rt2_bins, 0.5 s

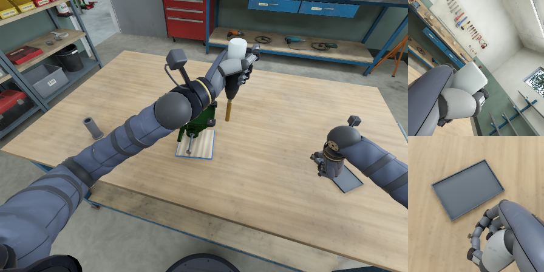R 533 -363 51, 46 27 -84, -41 -78 -47, 0, tips 18 38 106, 19 51 108, 6 45 63, -10 43 56, -22 41 51. L 513 -73 442, 14 -99 9, -98 -15 -15, 0, tips 37 -65 102, 19 -34 73, 5 -33 72, -9 -28 69, -21 -28 68. Base. Head 7 50. Camera 127 9 637, 64 8 -77, 12 -99 0

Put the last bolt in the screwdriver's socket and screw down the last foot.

0 121 166 136 159 85 177 255 128 128 128 128 128 128 128 128 128 128 128 128 128 128 128 93 99 129 129 129 90 255 128 128 128 128 128 128 128 128 128 128 128 128 128 128 128 128 128 128 128 128
